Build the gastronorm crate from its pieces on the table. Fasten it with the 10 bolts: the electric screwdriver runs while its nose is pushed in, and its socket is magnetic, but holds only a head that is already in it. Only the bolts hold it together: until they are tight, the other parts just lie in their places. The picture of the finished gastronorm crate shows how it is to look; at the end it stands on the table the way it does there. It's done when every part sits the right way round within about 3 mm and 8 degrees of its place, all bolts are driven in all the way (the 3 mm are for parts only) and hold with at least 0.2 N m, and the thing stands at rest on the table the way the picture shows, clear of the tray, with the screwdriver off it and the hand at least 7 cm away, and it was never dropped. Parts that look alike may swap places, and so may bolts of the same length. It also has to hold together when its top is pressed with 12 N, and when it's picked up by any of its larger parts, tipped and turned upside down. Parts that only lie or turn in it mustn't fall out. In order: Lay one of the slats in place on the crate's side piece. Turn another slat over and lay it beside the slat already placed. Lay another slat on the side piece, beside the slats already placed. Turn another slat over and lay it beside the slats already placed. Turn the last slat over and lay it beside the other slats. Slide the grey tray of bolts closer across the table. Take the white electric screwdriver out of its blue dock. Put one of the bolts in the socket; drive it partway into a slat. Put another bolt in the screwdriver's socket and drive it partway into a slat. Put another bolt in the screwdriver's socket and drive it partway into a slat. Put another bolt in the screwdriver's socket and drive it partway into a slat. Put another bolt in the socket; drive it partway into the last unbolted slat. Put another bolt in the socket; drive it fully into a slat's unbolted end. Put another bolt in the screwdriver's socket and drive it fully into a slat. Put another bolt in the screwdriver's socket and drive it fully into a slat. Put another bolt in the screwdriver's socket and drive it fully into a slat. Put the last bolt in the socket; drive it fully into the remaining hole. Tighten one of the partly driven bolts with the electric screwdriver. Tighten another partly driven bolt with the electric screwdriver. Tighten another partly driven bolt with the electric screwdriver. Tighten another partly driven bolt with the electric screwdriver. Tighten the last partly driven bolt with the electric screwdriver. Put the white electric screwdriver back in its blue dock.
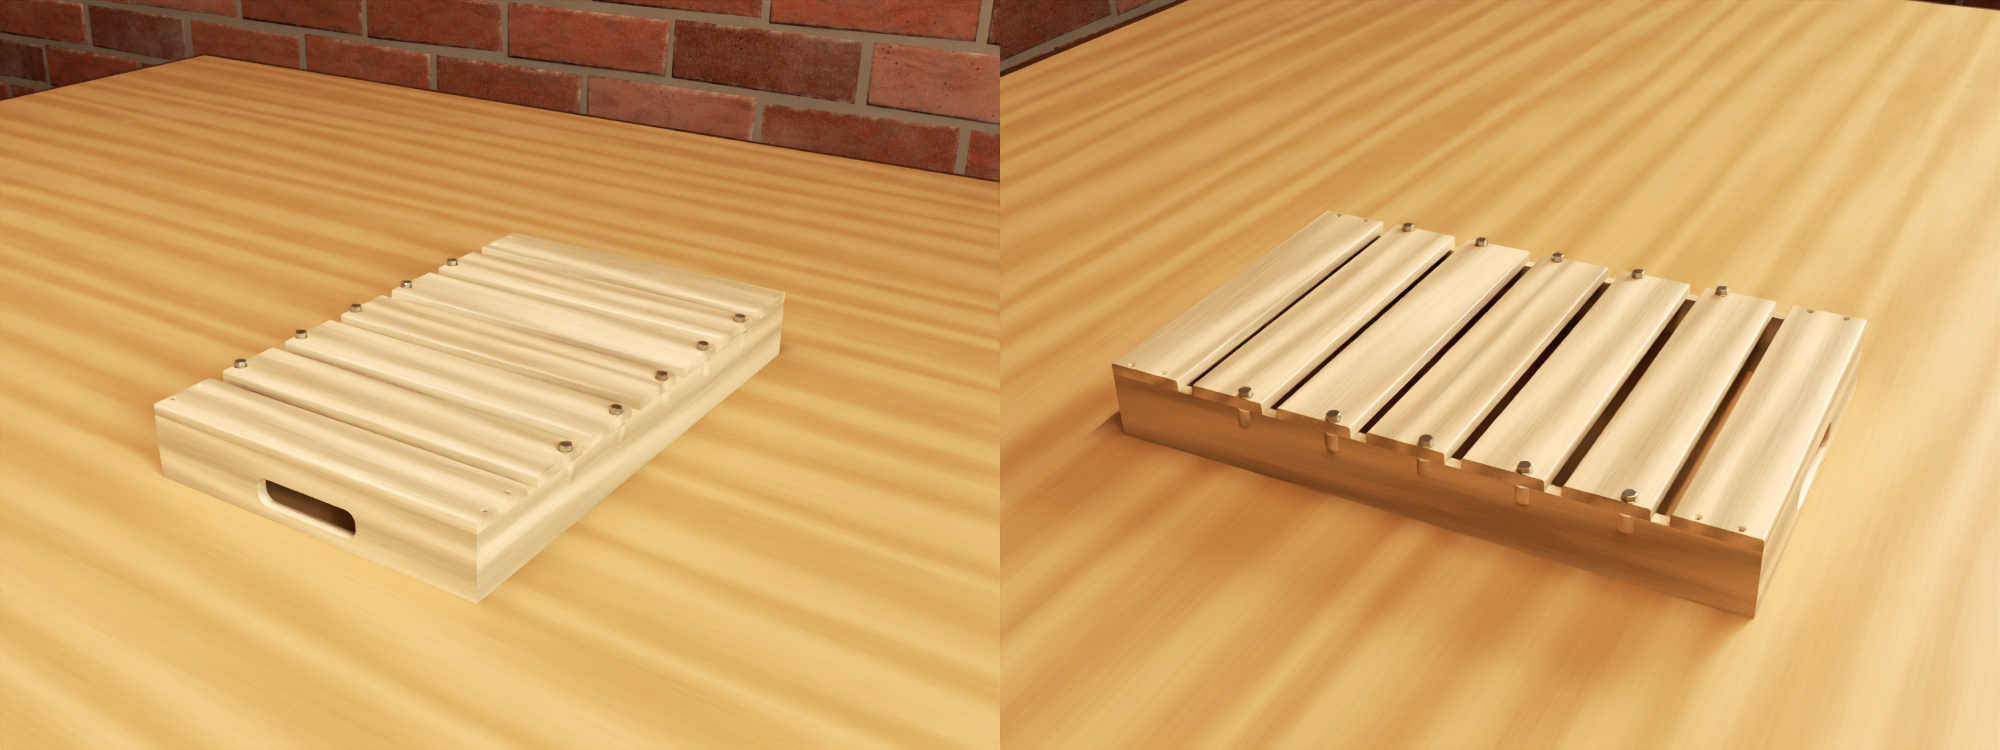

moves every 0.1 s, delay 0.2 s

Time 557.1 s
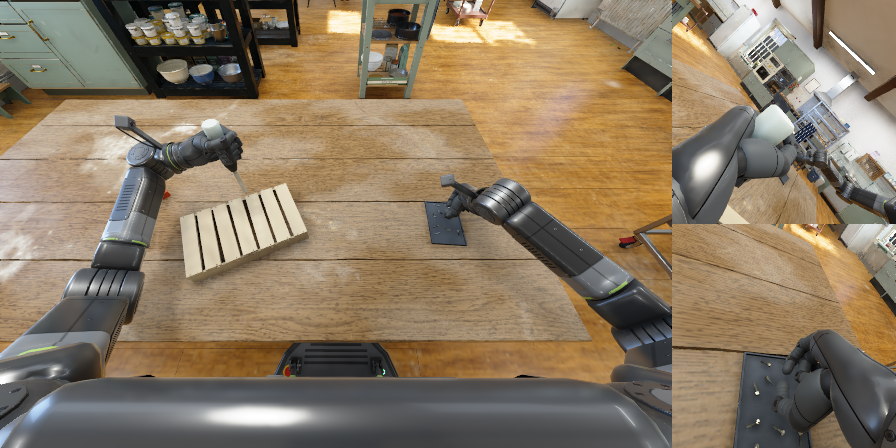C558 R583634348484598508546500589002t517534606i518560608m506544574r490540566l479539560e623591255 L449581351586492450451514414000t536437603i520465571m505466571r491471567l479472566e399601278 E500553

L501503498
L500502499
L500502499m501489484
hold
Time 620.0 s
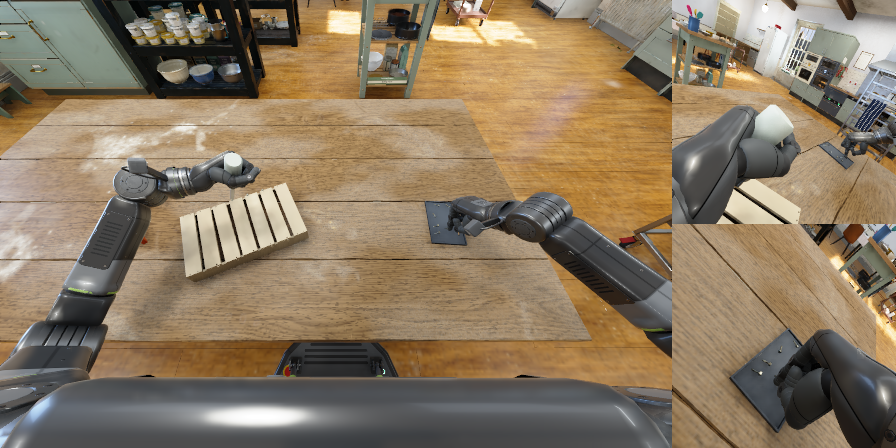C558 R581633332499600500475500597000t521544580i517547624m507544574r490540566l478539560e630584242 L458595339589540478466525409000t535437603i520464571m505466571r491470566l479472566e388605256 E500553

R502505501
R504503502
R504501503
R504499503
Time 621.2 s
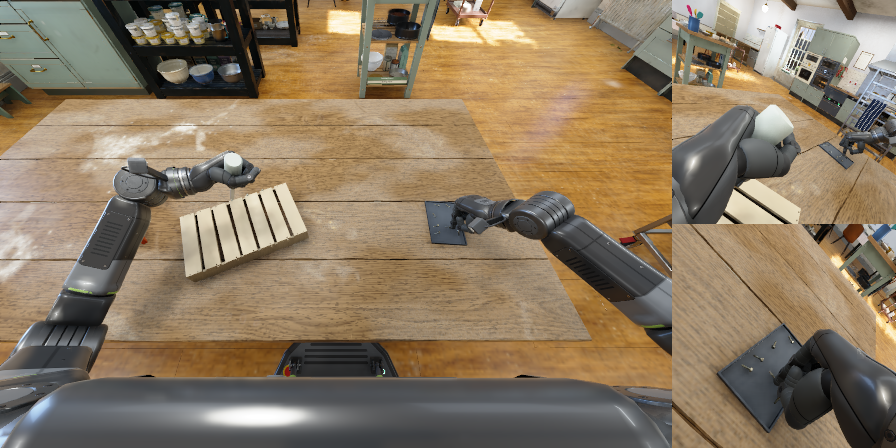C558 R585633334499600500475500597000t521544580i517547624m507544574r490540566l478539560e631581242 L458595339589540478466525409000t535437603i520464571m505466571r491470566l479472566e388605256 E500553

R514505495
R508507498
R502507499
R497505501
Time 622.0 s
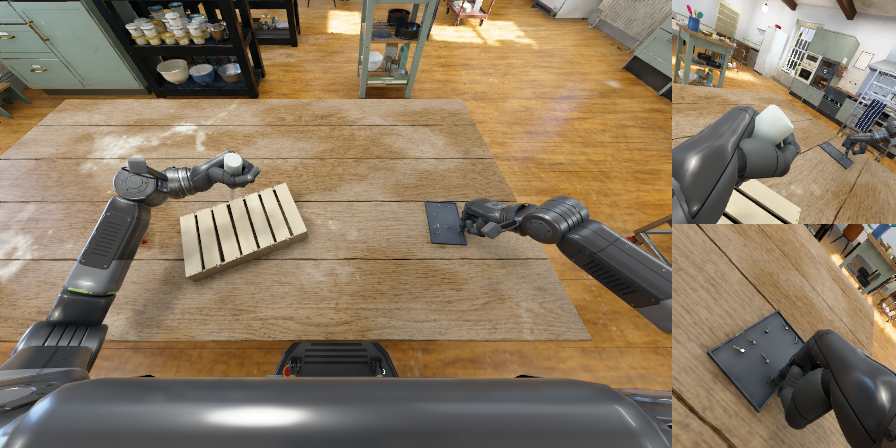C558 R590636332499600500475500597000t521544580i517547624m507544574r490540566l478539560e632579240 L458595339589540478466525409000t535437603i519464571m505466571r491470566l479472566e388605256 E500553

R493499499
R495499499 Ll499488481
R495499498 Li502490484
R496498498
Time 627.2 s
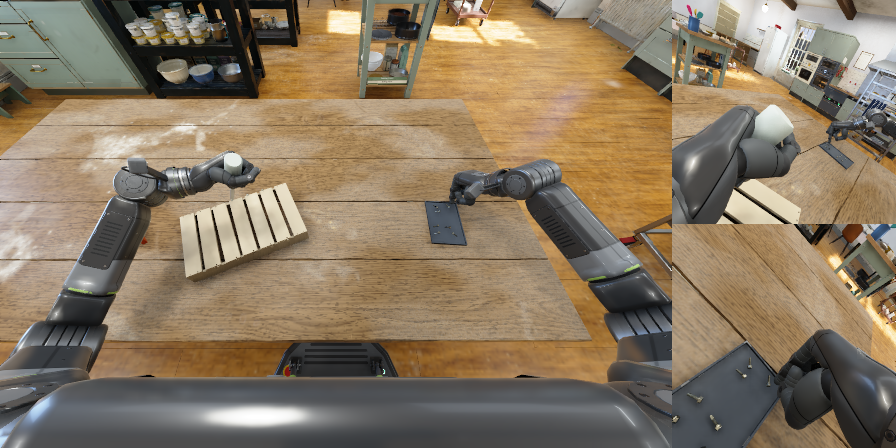C558 R590634355499600500475500597000t521544580i517548624m507544574r490540566l478539560e622592258 L458595339589540478466525409000t535437603i520464571m505466571r491470566l478472566e388605256 E500553

R495502496
R494500495
R494499496 Ll500488481
hold
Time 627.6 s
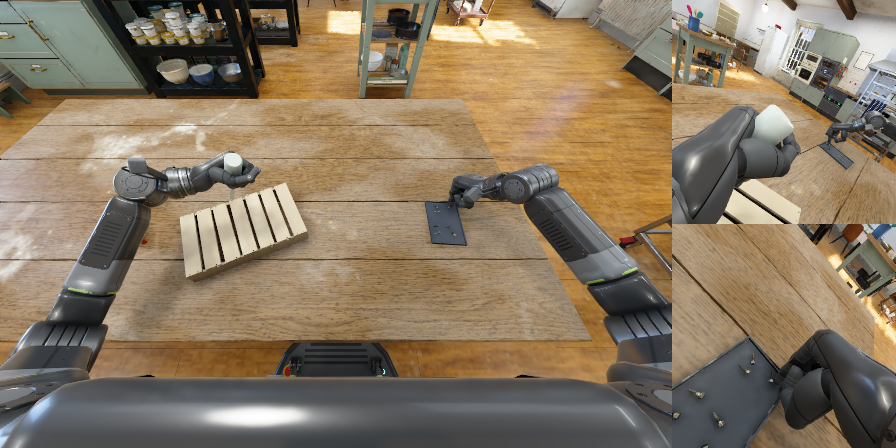C558 R589636354499600500475500597000t521544580i517548624m507544574r490540566l478539560e622592257 L458595339589540478466525409000t535437603i520464571m505466571r491470566l478472566e388605256 E500553

R499499499
R500499499
hold
hold
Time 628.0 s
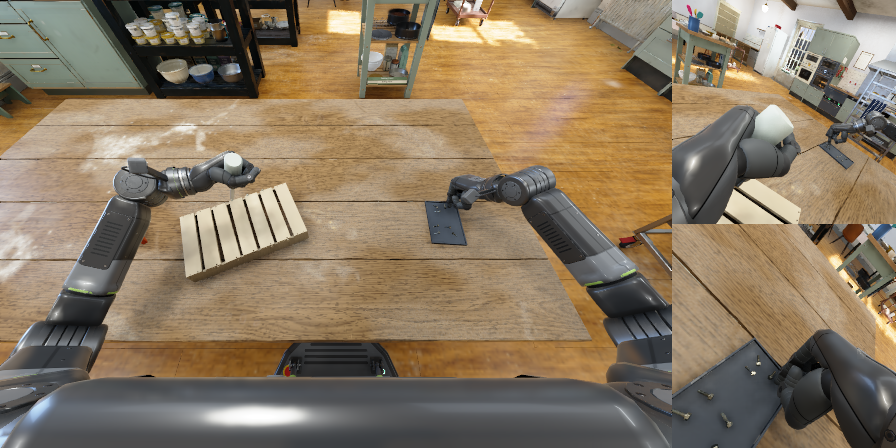C558 R588636354499600500475500597000t521544580i517548624m507544574r490540566l478539560e622593257 L458595339589540478466525409000t535437603i520464571m505466571r491470566l479472566e388605256 E500553

R498499499
R496499498
R495499498 Ll499488481
R495499498
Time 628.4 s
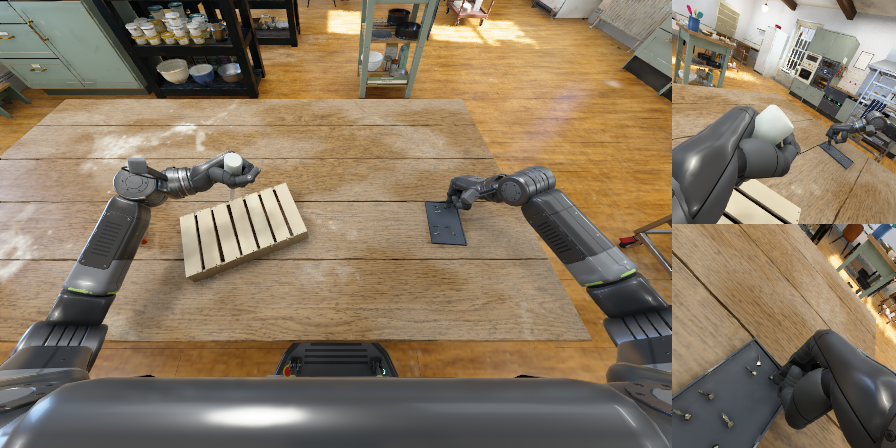C558 R587636353499600500475500597000t521544580i517548624m507544574r490540566l478539560e622593257 L458595339589540478466525409000t535437603i520464571m505466571r491470566l479472566e388605256 E500553

R496499498
R496498499
R497493499
R498488499
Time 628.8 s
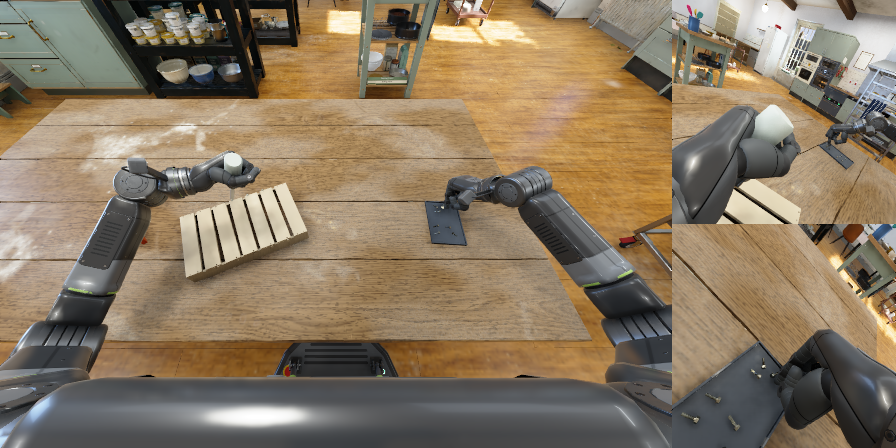C558 R586636353499600500475500597000t521544580i517548624m507544574r490540566l478539560e621593257 L458595339589540478466525409000t535437603i520464571m505466571r491470566l479472566e388605256 E500553

R500481500
R500476500
R500476500
R501481499
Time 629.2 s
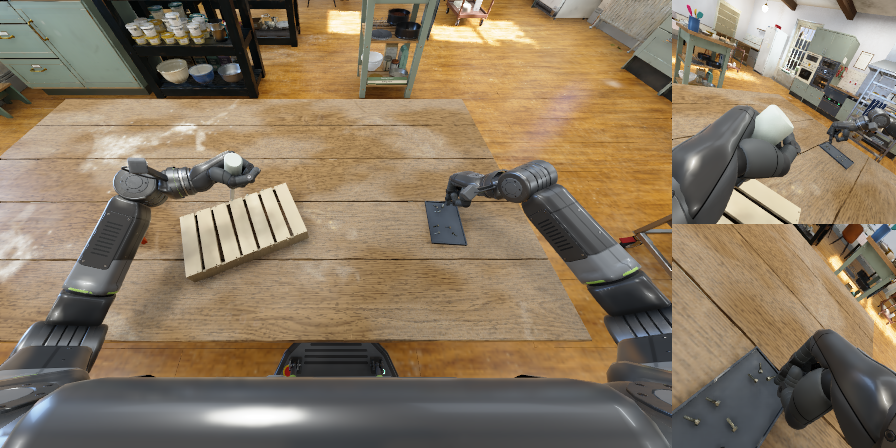C558 R585629353499600500475500597000t521544580i517548624m507544574r490540566l478539560e622591258 L458595339589540478466525409000t535437603i520464571m505466571r491470566l479472566e388605256 E500553

R500488499
hold
hold
hold
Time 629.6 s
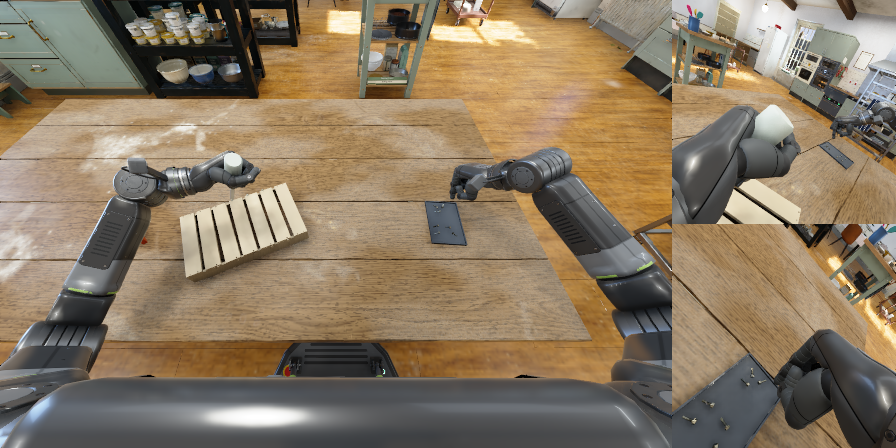C558 R585624353499600500475500597000t521544580i517548624m507544574r490540566l478539560e623589259 L458595339589540478466525409000t535437603i520464571m505466571r491470566l479472566e388605256 E500553

hold
Rt500500501
Rt499499515i498513503
Rt497483537i497533505 Li502491483
Rt495456542i498545502l501500500
Rt496450529i500541498
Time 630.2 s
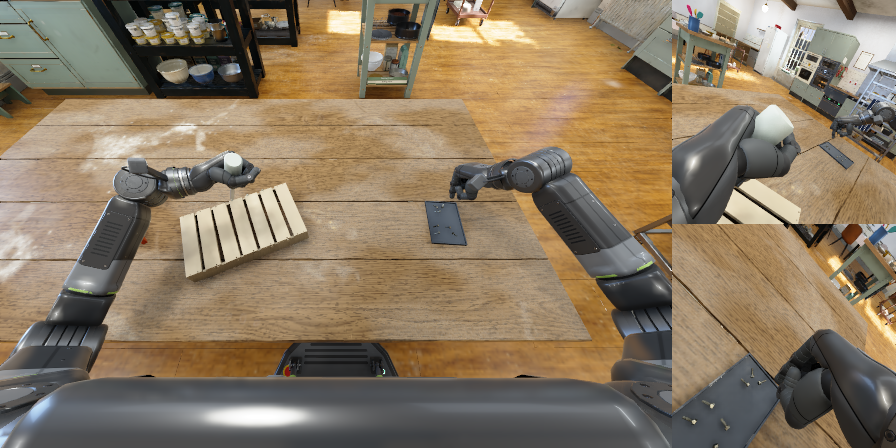C558 R585624353499600500475500597000t520543596i516561628m507544574r490540566l478539560e623590259 L458595339589540478466525409000t535437603i520464571m505466571r491470566l479472566e388605256 E500553

Rt497460509
Rt499480498i501515496
Rt499491497i500508497
Ll498488481
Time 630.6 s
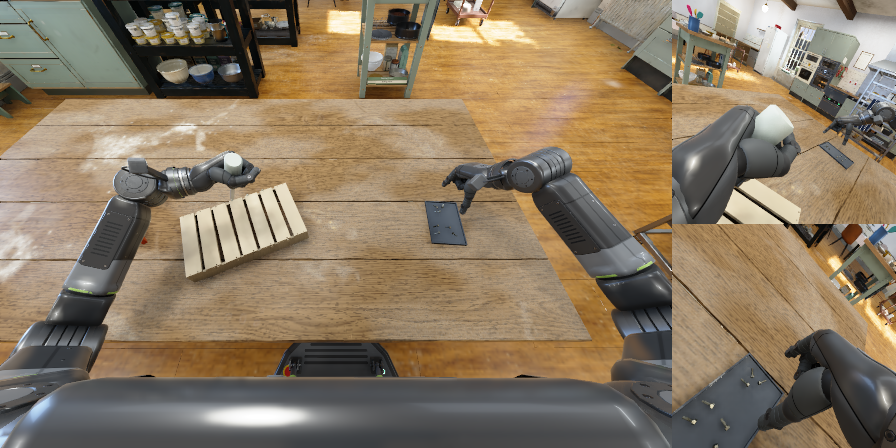C558 R585624353499600500475500597065t516492624i516600626m507544574r490540566l478539560e623590259 L458595339589540478466525409000t535437603i520464571m505466571r491470566l479472566e388605256 E500553

Rt500498499
Rt500499500
Ll499488481
hold
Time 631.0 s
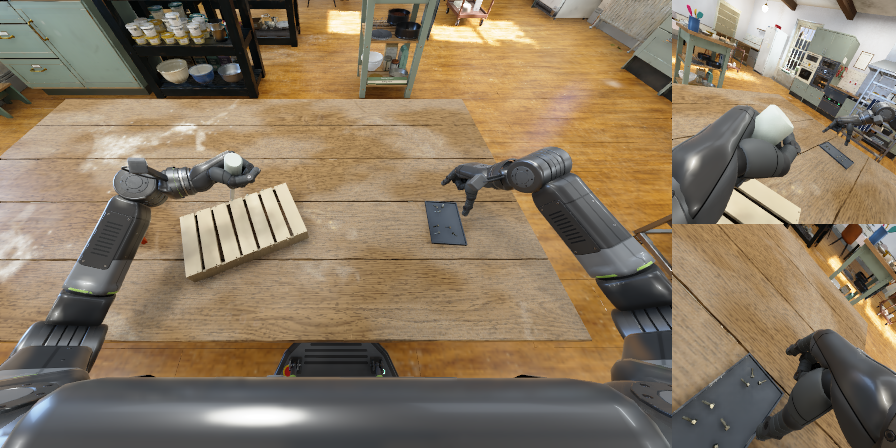C558 R585624353499600500475500597070t515488623i515601625m507544574r490540566l479539560e623590259 L458595339589540478466525409000t535437603i520465571m505466571r491470566l478472566e388605256 E500553

hold
hold
hold
hold
hold
hold
Li502490484
hold
hold
hold
Ll500488481
hold
hold
hold
hold
hold
hold
Ll499488481
hold
hold
hold
hold
hold
hold
hold
hold
Li501490484
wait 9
Li502490484
hold
Ll498488481
hold
hold
Ll499488481
hold
hold
hold
hold
Rt500501500i500501500
R500499499500499500500t500506501i500495500
R500499500500497500500t500511501i500489500
R500499500500493500500t500514501i500489498
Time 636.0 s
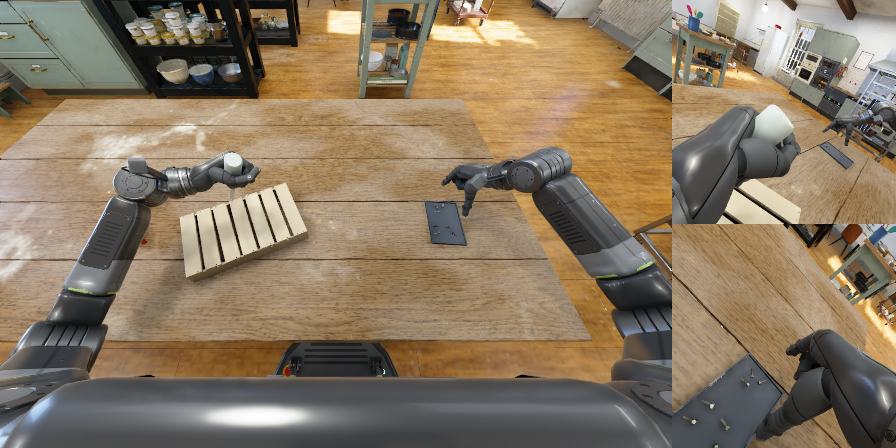C558 R585624353499600500475500597069t515488623i515601625m507544574r490540566l479539560e623589259 L458595339589540478466525409000t535437603i520464571m505466571r491470566l478472566e388605256 E500553

R499500500500489501500t500513496i500489491
R499502500500485502500t500512489i500488483
R499503501499483503500t500513483i500489484 Ll500488481
R500503501499482502500t501510486i501490490
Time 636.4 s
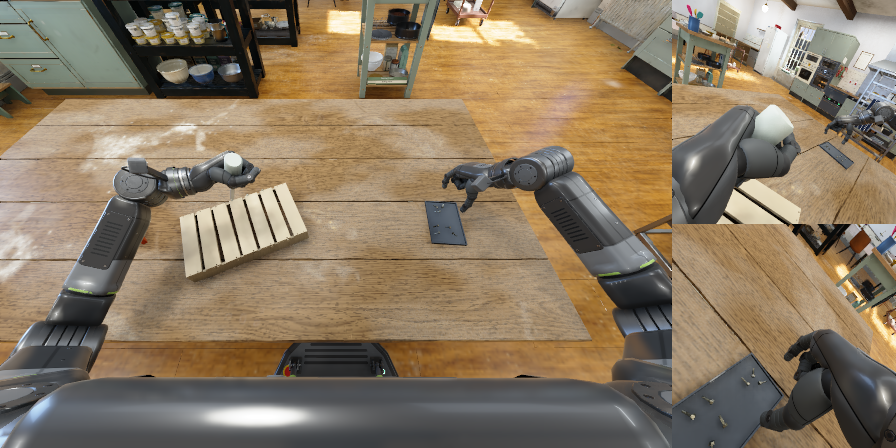C558 R585624353499600500464500593045t515505623i516585621m507544574r490540566l479539560e623589260 L458595339589540478466525409000t535437603i520464571m505466571r491470566l478472566e388605256 E500553

R500502501499482502500t501511491i502490497
R500502501498482502500t501511497i501489500
R500502502498482502500t501511499i501488500
R499502503498482502500t501509500i501493500
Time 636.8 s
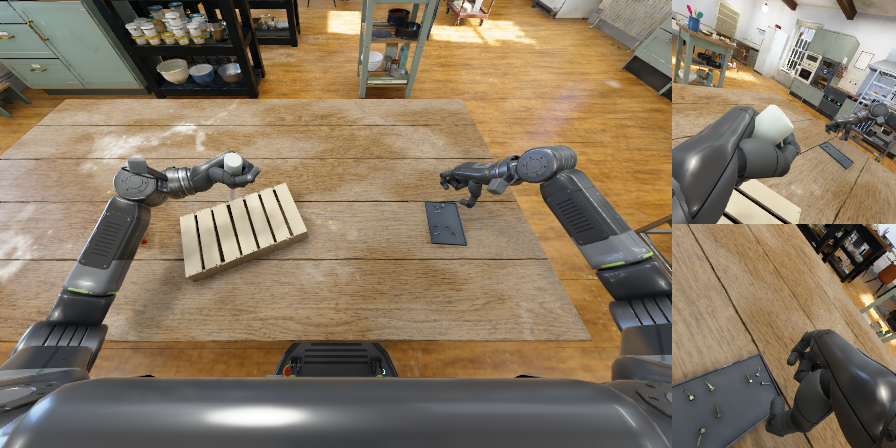C558 R585626354496600497441500581024t517519607i517571607m507544574r490540566l479539560e622589263 L458595339589540478466525409000t535437603i520464571m505466571r491470566l479472566e388605256 E500553

R499502503497482502500i501495500
R499503504497481502500t500504500i500497500 Ll499488481
R500504504497481502500i500499500
R500504504497482502500t500500498i501494498m500500498r500500499l500500499
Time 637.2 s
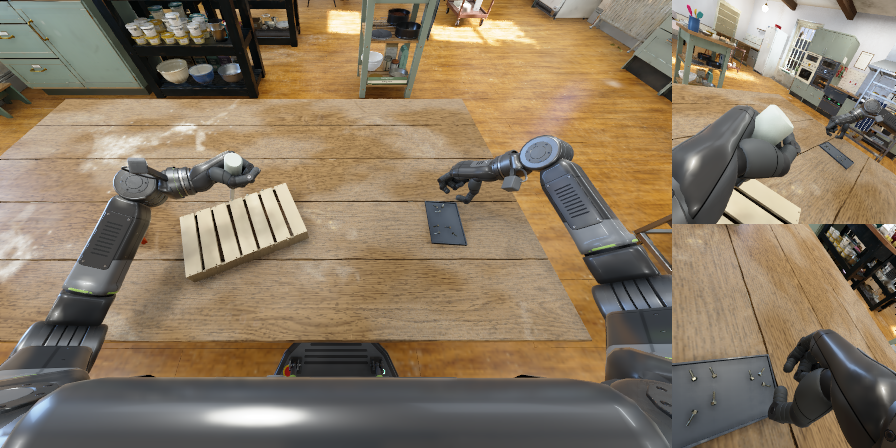C558 R585627355494600492423500563009t518529607i518562608m507544574r490540566l479539560e617589271 L458595339589540478466525409000t535437603i520464571m505466571r491470566l479472566e388605256 E500553

R499505503496484502500t501506496i502490495m500500497r500500497l501500497
R499507503497486502500t501510495i502487494m500500497
R500509502498489501500i501493497m500500497r500500497l501501497
R500509501499493501500t499499502i498508504m499500502r500500502l500500502
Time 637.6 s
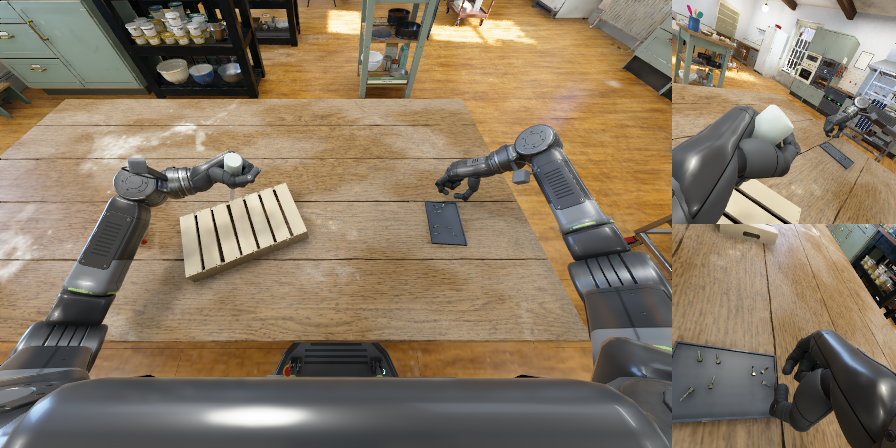C558 R584630357493599486409500542001t518533604i519554605m507544572r490540564l479539558e611588281 L458595338589540478466525409000t535437603i520464571m505466571r491470566l479472566e388604255 E500553

R500507500499497500500t499496503i498510505r500500502l500500502
R500504499m500500502
R500501499t500498502m500500501r500500501l500500501
Rr500500501l500500501
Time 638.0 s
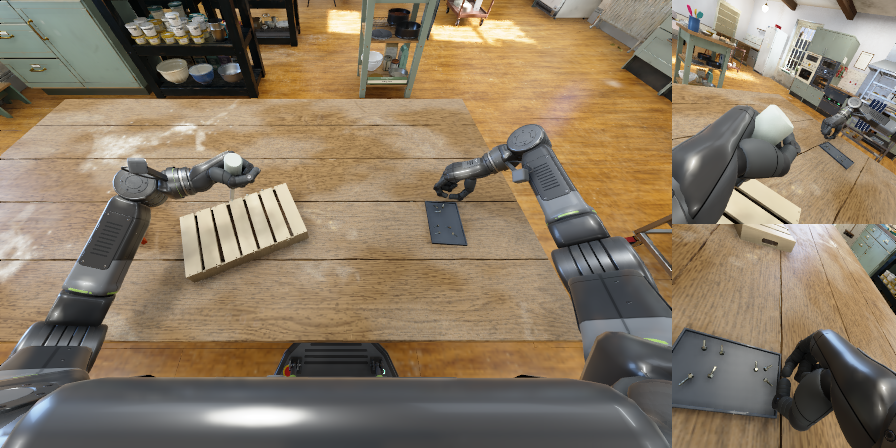C558 R584634357494598484406500534001t517535605i518558607m506544573r490540565l479539559e609588283 L458595338589540478466525409000t535437603i520464571m505466571r491470566l479472566e388604255 E500553

hold
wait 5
R500500498
R500502497
R500505496
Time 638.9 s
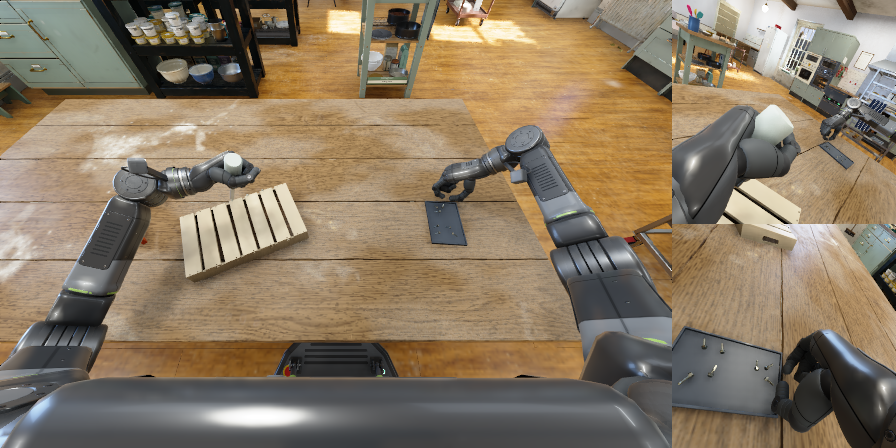C558 R584634357494598484406500534003t517534606i518560608m506544574r490540566l479539560e609588283 L458595338589540478466525409000t535437603i520464571m505466571r491470566l479472566e388604255 E500553

R500509494
R500511494
R500510495
R500508497 Ll498488481
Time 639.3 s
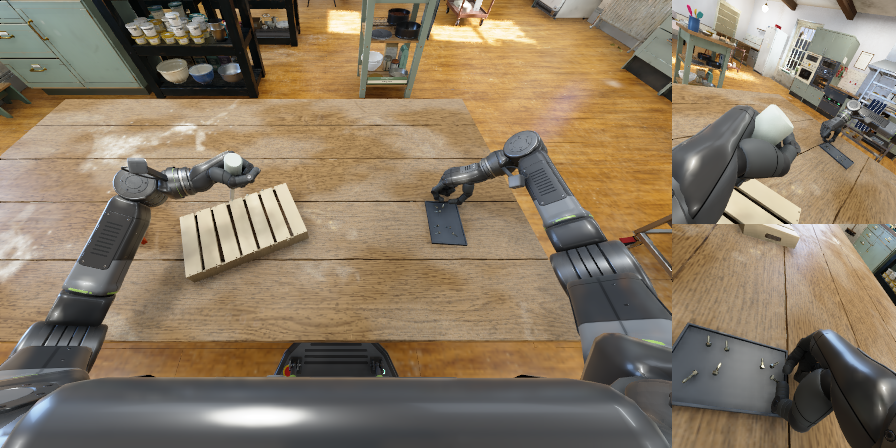C558 R584638355494598484406500534003t517534606i518560608m506544574r490540566l479539560e609590282 L458595338589540478466525409000t535437603i520464571m505466571r491470566l479472566e388605255 E500553

R500506498
R500504499
Ll499488481
hold
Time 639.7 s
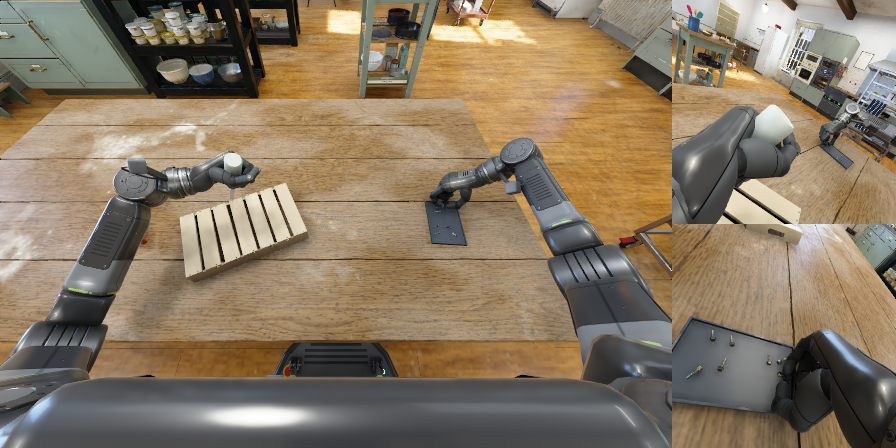C558 R584640355494598484406500534003t517534606i518560608m506544574r490540566l479539560e609591281 L458595338589540478466525409000t535437603i520464571m505466571r491470566l478472566e388604255 E500553

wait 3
R500501499
hold
R500502499
Rt500501500i500499500
Rt500504499i500497499m500500499r500500499l500500499
R500503499t501506498i501495498m500500497r500500497l501500497
Ll500488481
Rm500500497r500500497
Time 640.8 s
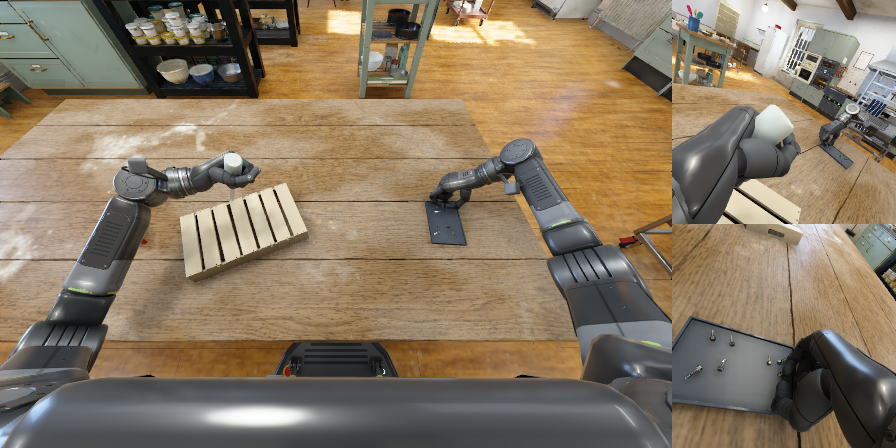C558 R584641355493599484406499534000t518536606i518558607m506544573r490540565l478539559e608591281 L458595339589540478466525409000t535437603i520464571m505466571r491470566l478472566e389605256 E500553

Rt500501500m500500497r500500497l501501497
Rt500499501i500500501m500500497
R500502499t499496502i499503502m500500497r500500497
Rm500500499r500501500l499500500
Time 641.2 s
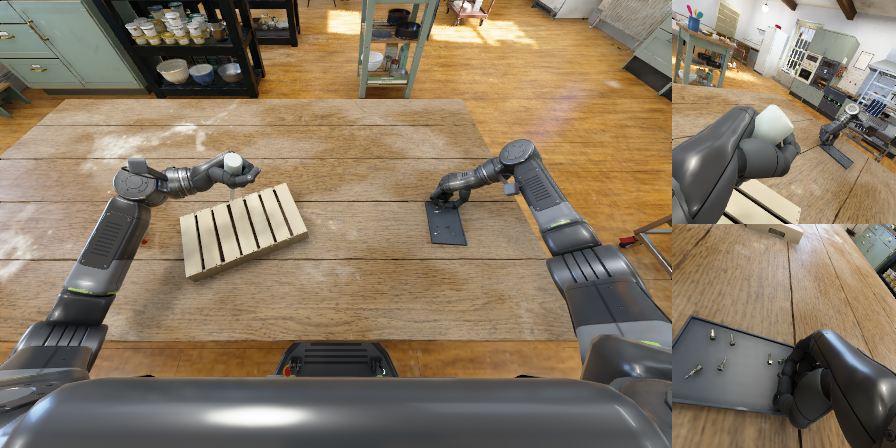C558 R584641355494599484406499534000t518540604i519555605m506544569r490540562l479539555e608591281 L458595339589540478466525409000t535437603i520464571m505466571r491470566l479472566e388605256 E500553

Ri499504502m500500503r500501502l500500502
R501503499m500500504r500500503l500500503 Ll499488481
Rm500500504r500500503l500500503
Rt500500501i500500501
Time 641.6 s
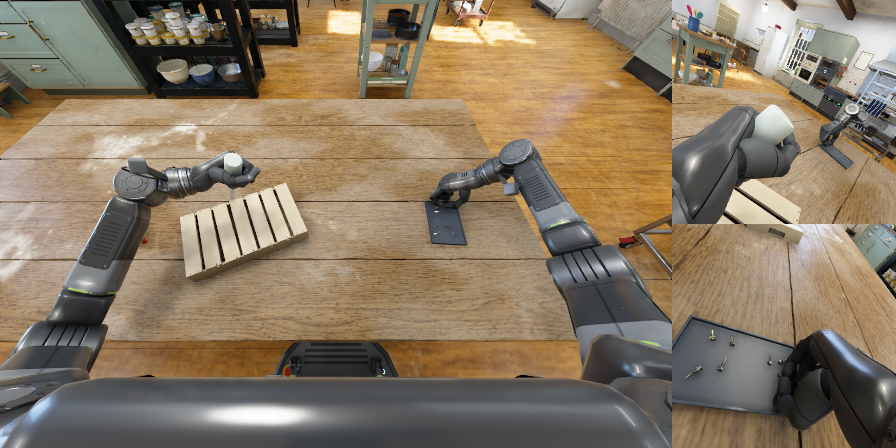C558 R584640352494599484406499535000t518539604i519555606m506544569r490541562l479540556e607590278 L458593336589540477465525410000t535437603i520464571m505466571r491470566l479472566e387603254 E500553

Rm500500499r499500499l500500499
Rt500502500i500498500m500500497r499500497l500500498
R501502499t500504499i500497499
Rm500500497r500500497l501501498
Ri500497500m500500497r500501497l501501498
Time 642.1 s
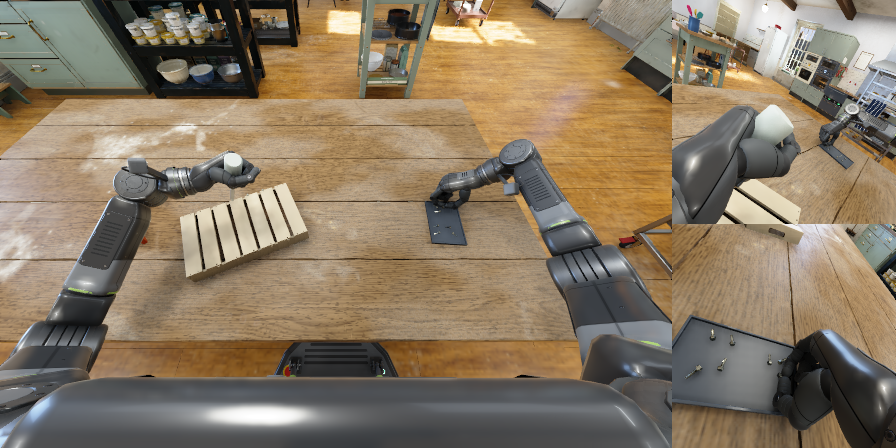C558 R584640352493599484406499535000t518540604i519554605m506544570r490540562l478540556e608590278 L458593336589540477465525410000t535437603i520464571m505466571r491470566l479472566e387603254 E500553

R501503500m500500497l501501498
Rm500500497r500501497l500501498
R501503499t500504499m500500497l500500498
Rr500501498l500500498
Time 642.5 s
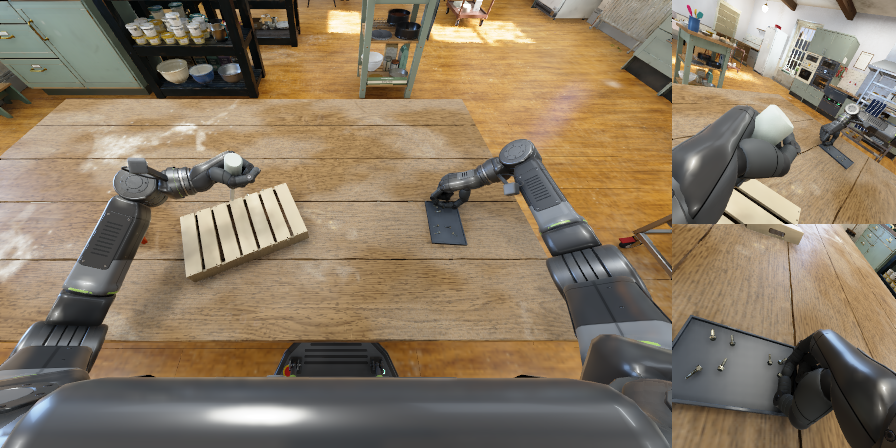C558 R584640352493599484406499535000t518540604i519554606m506544566r490541559l479541554e607590278 L458593336589540477465525410000t535437603i520464571m505466571r491470566l479472566e387603254 E500553

Rm500501498l500501498
Rr500501499l500501499
R501503499r500501499
hold
hold
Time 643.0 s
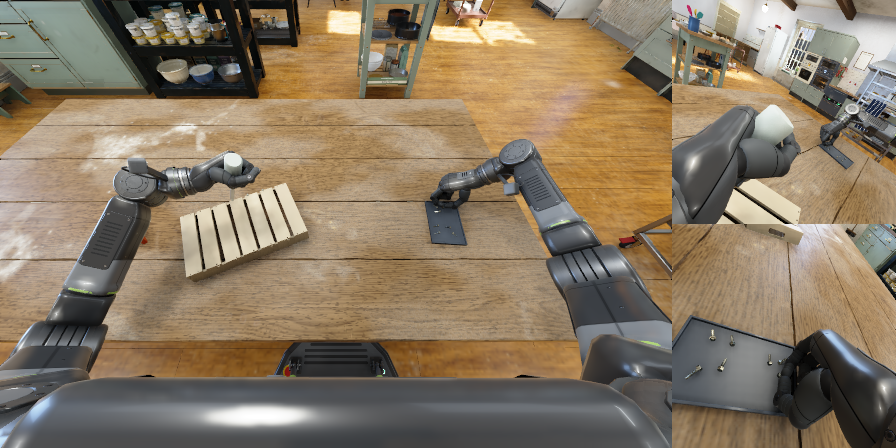C558 R584640352493599484406499535000t518540604i519554606m506545563r490543556l478542551e607590278 L458593336589540477465525410000t535437603i520464571m505466571r491470566l478472566e387603254 E500553

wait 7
Ll498488481
hold
hold
Ll499488481
hold
hold
hold
Ri500497498 Lm500489486
hold
hold
Rt500503499
hold
Lm500489485
hold
Ll500488481
hold
hold
hold
R501501500 L503496499500501500500
R502500500 L508493498499502499500
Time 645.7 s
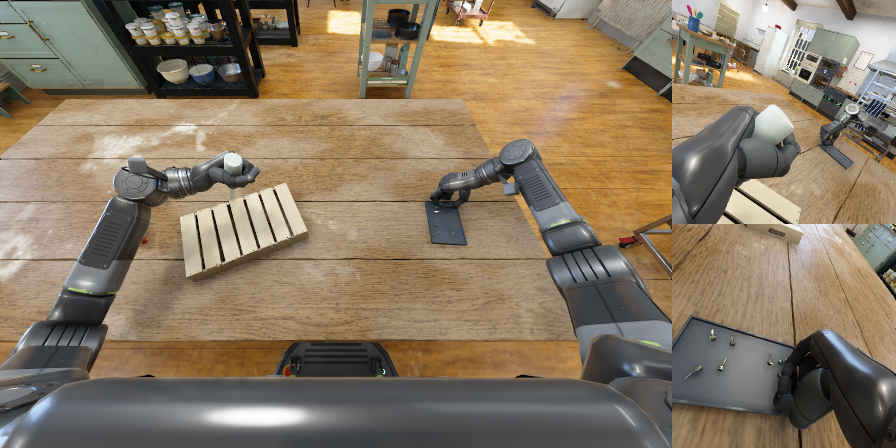C558 R584640352493599484406499535000t518540604i519554606m506545563r490543556l478542551e607590278 L458593336589540477465525410000t535437603i520464571m506466571r491470566l479472566e387603254 E500553

R501495499 L518486496499504497500l499488481
R500488499499501501500 L529478494498506494500
R497481498497502503500i501496498 L538471491497508492500
R494478496495503505500t500503499 L542470490495508491500
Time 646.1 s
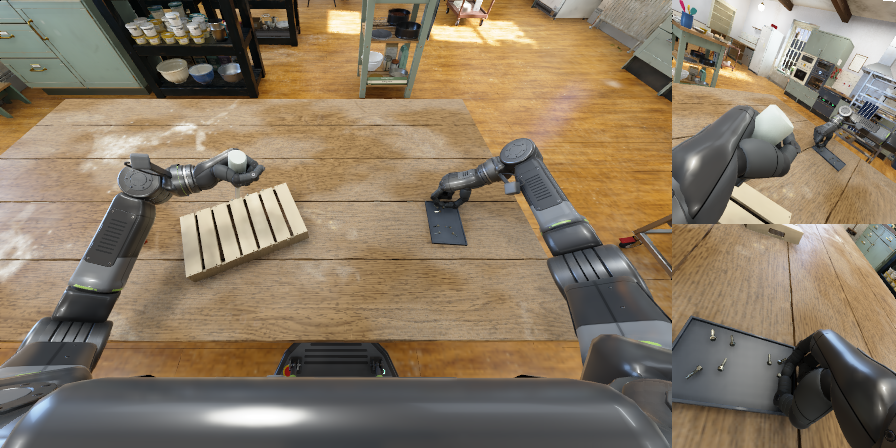C558 R584638351493598483406499535000t518541604i519554606m506545563r490543556l478542551e608589277 L465588334589535472462525411000t535437603i520464571m506466571r491470566l479472566e390604257 E500553

R491480493492504507500 L543469489494508491500
R488483492489506510500t500504499 L545469488493507490500
R486486491487507511500 L545469487492505490500
R485486489487508512500i500495498 L545468486490503490500
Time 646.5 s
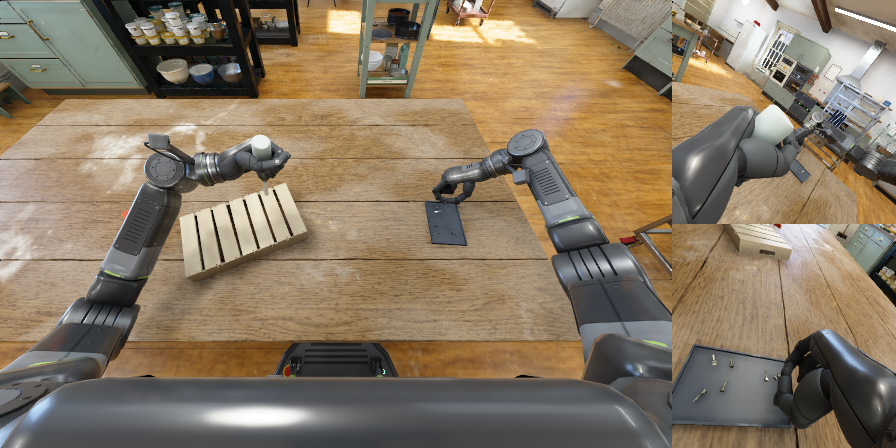C558 R580631352482595474409494540000t518541605i519554606m506545563r490543556l478542551e609590282 L483577332589519460456523413000t535437603i520464571m506466571r491470566l479472566e398608267 E500553

R485486488487508512500 L544468486490502490500
R485486488487508512500 L544470485490502490500
R484486489487508512500t501505498i501495497 L545471484491501490500e521503515
R483487489487508512500 L545472483491500490500
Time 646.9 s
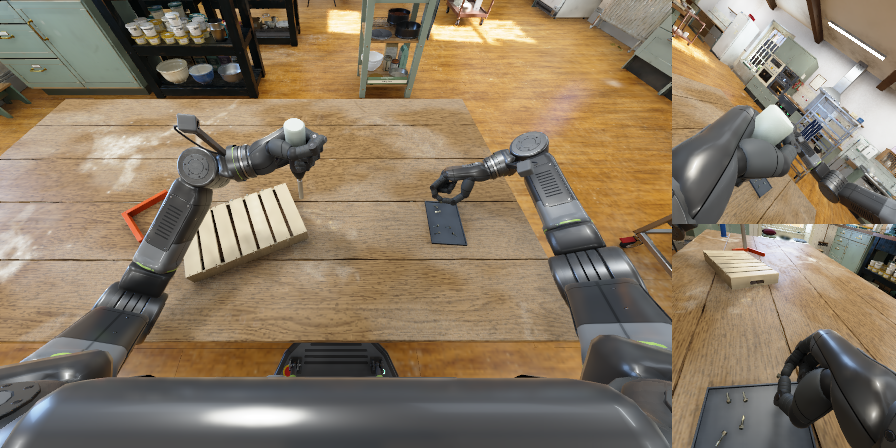C558 R573625348463584460415488552000t518541605i519554607m506545563r490543556l478542551e608592280 L502564326589499454455517412000t535437603i520464571m506466571r491470566l479472566e407610274 E500553

R483486488487508513500 L545472483493499490500
R482487487488509513500 L546471483494500489500
R483487486488509513500 L546469484496500489500m500490484
R483488486488509513500 L545469485499501489500
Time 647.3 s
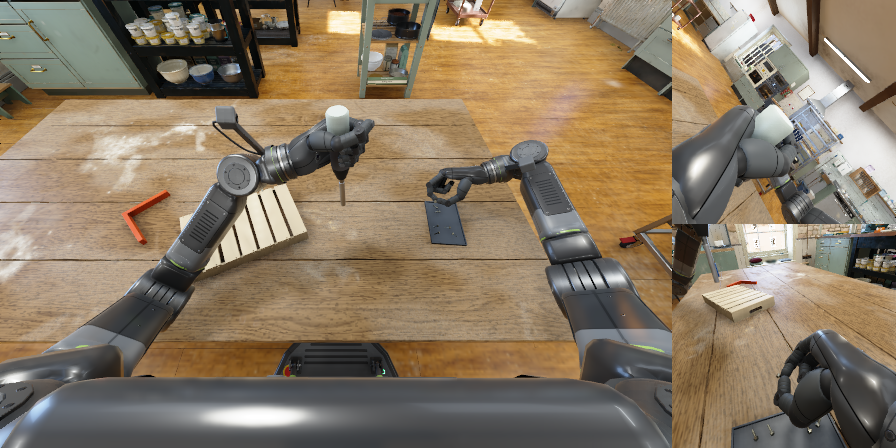C558 R566620343445568452425484564000t518541606i519554607m506545563r490543556l478542551e608596276 L521552320587481454456514411000t535437603i520464571m506466571r491470566l479472565e418611280 E500553

R483488485488509513500 L543470487501501490500e537495520
R483489484488508513500 L539474489502501491500e526485525
R484489483489508513500 L530478491503501493500e518483523
R485489483489509513500 L520485494503501495500
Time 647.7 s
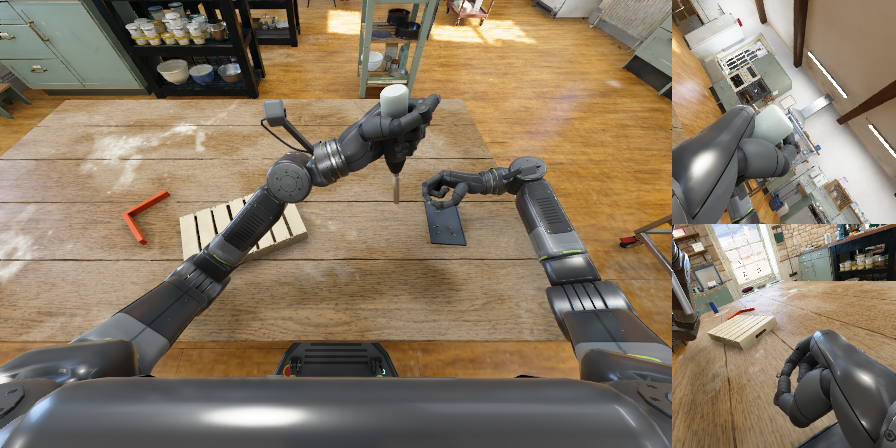C558 R558615337428548450437483575000t518541606i519554607m506545563r490543556l478542551e609602267 L538540314582468452457520412000t535437603i520464571m506466571r491470566l479472565e433609289 E500553

R486489483489509513500e504511472 L511491497
R487490482488508513500
R488491482489508513500 Ll498488481
R488491483489509514500
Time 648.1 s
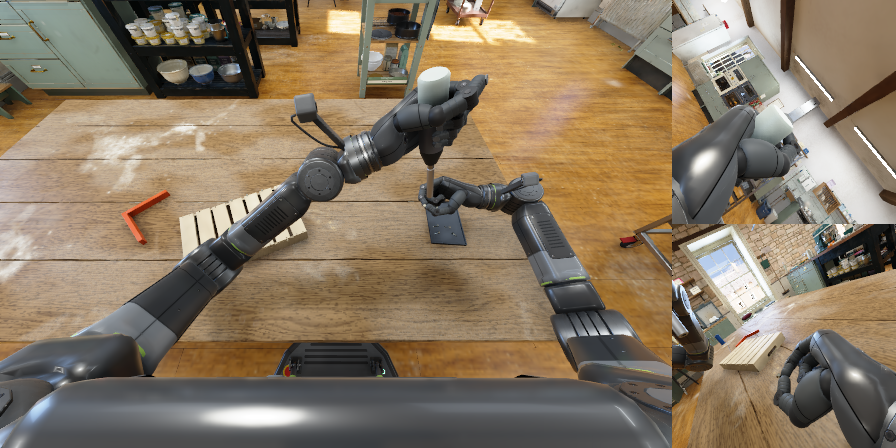C558 R552610331415525454449485585000t518541606i519554607m506545563r490543556l478542551e610607256 L544536312579465451457524413000t535437603i520464571m506466571r491470566l479472565e438607292 E500553

R488491483489509514500
R488491482488508514500
R489491482489508513500
R489491483489508513500 Lm499489485
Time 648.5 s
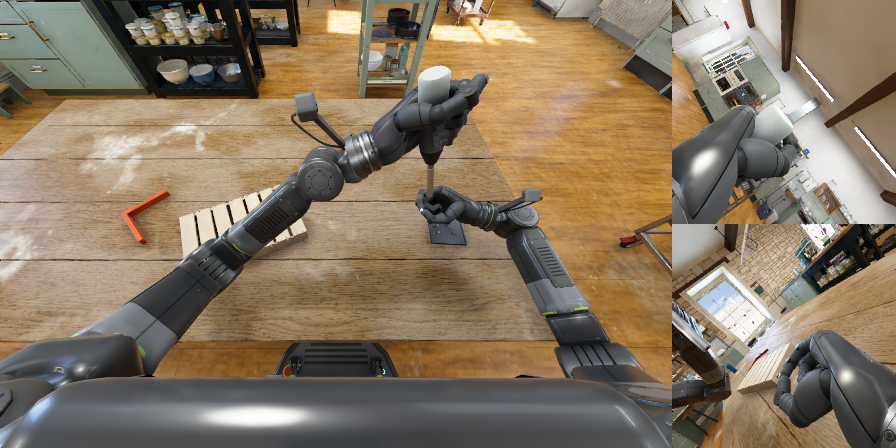C558 R548606324407502463463491592000t518541606i519554607m506545563r490543556l478542551e609611243 L544536313580465451457524413000t535437603i520464571m506466571r491470566l478472565e438607292 E500553

R491491486490507512500 Ll499488482
R493489489492505510500
R495490492495503506500
R497491495498502503500
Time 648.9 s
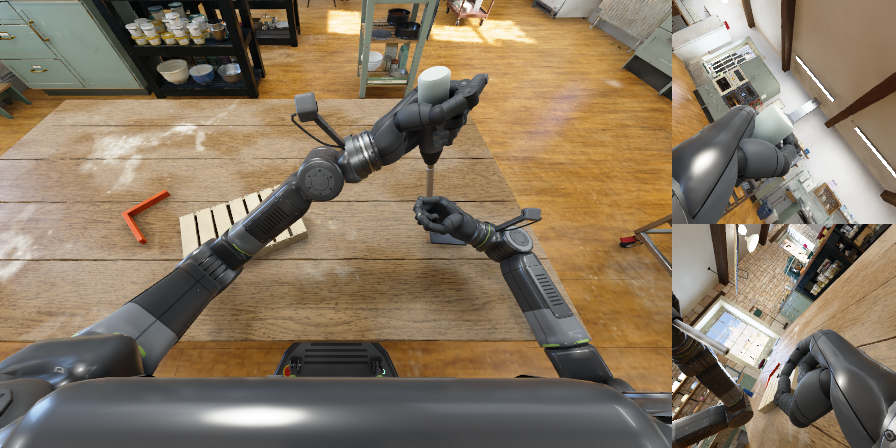C558 R544601319406482473473499596000t518541606i519554607m506545563r490543556l478542551e606614232 L544536313580465451457524413000t535437603i520464571m505466571r491470566l478472565e438607293 E500553

R498494498
R498497500500500501500
Lm500489485
Ll500488482
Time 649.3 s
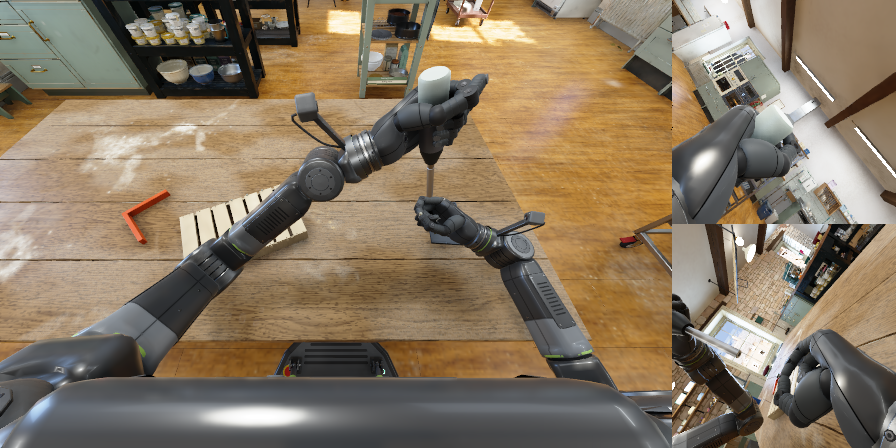C558 R544599318406478475474500597000t518541606i519554607m506545563r490543556l478542551e606614230 L544536313580465451457524413000t535437603i520464571m505466571r491470566l478472565e438607293 E500553

hold
R500499499
hold
hold
hold
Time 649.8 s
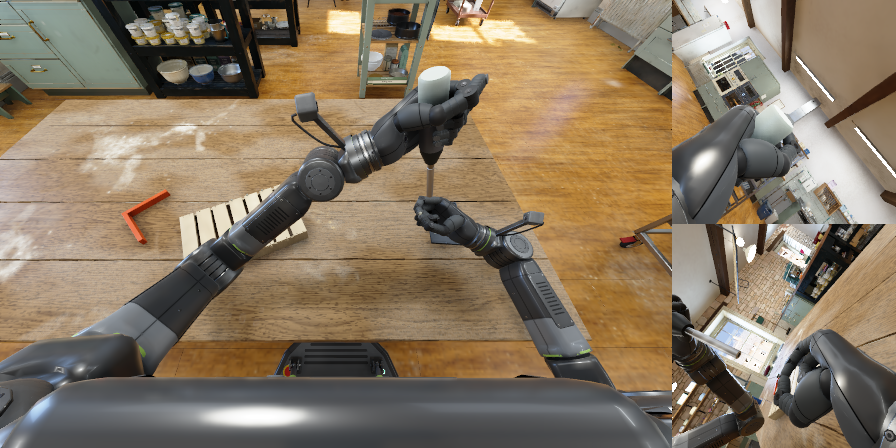C558 R544599318406478475474500597000t518541606i519554607m506545563r490543556l478542551e606614230 L544536313580465451457524413000t535437603i520464571m506466571r491470566l479471565e438607293 E500553

hold
hold
hold
hold
Ll499488482
hold
hold
Lm500489485
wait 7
R499499499500501499500 L500499500
R498499499500504499500 L501500500501500502500
R499499499500506500500t500505497 L505502499501499504500
R499499499500507500500 L509505497501499507500
R500499499500506500500 L513508496501498509500
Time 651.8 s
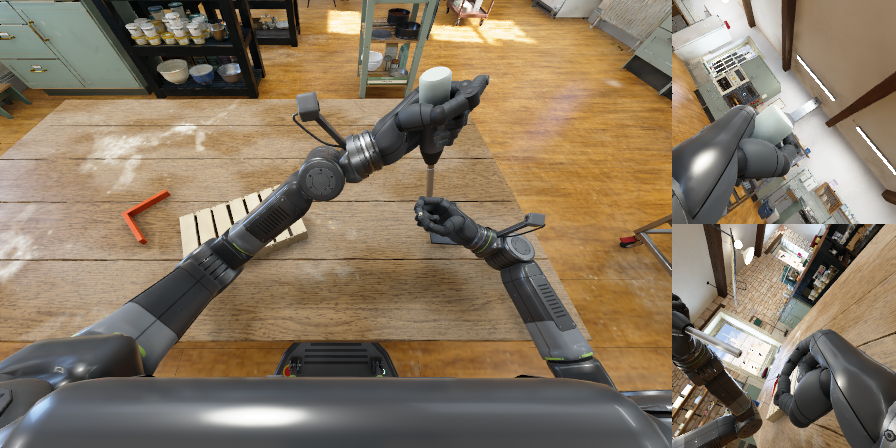C558 R544599318405478479479500598000t518541606i519554607m506545563r490543556l478542551e605614227 L546537313581467451457523413000t535437603i520464571m506466571r491470566l479471565e439607293 E500553

R499499499 L516510497502497511500l498488482
L518510498502497512500
L518510499502497512500
L516510499502498511500
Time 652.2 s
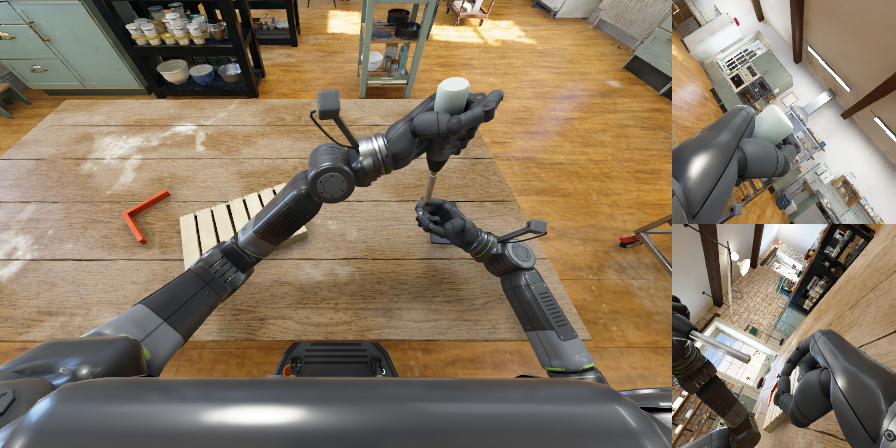C558 R544599318404478484484500599000t518541606i519554607m506545563r490543556l478542551e604615225 L552541312586479453457519412000t535437603i520464571m505466571r491470566l478472565e445608292 E500553

L513510498502498509500
R499499500 L509509497501499507500
L505508497501499504500l499488482
L501507499
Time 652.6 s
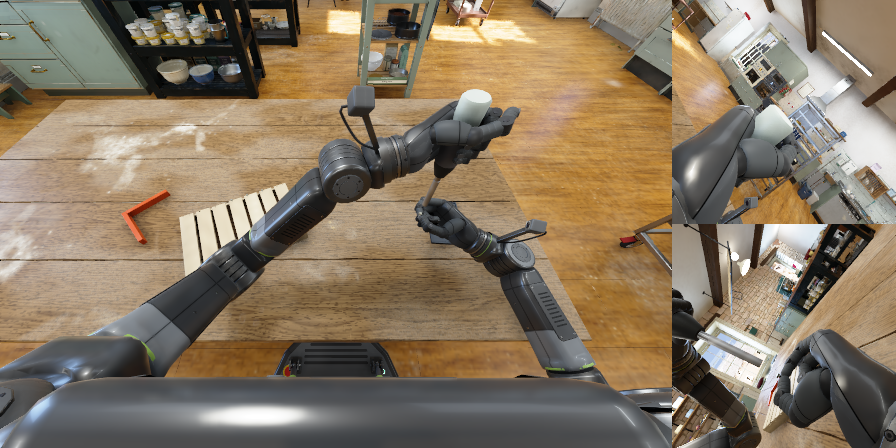C558 R544599318404478484484500599000t518541606i519554607m506545563r490543556l478542551e604615225 L558547312589491455457515411000t535437603i520464571m505466571r491470566l478472565e449607292 E500553

L499505500m500489486
L498503500500500501500
hold
L499500499
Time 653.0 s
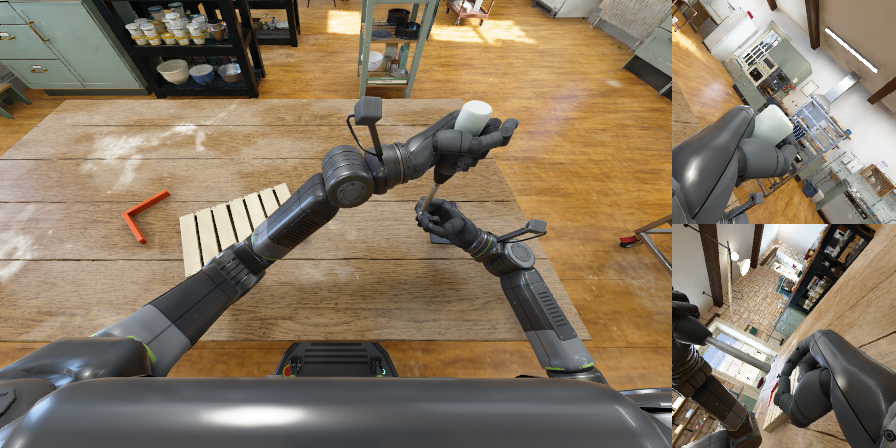C558 R544599319404478484484500599000t518541606i519554607m506545563r490543556l478542551e604615225 L559549311589492456457515411000t535437603i520464571m506466571r491470566l478472565e449608291 E500553

hold
Ll500487482
hold
hold
hold
hold
Ll499488482
hold
hold
Lm500490485
hold
Ll498488482
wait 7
Ll499488482
hold
hold
L498500500m499490485
L498502500
L498503499
L498504499
